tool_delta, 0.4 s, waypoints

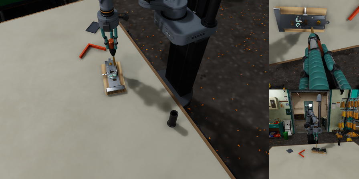R -136 807 886, 0 100 -1, -83 1 55, 36. Base. Camera 1025, -1 81 59, 100 2 0

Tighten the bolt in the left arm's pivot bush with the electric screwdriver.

R501500504500499500489 B500500500
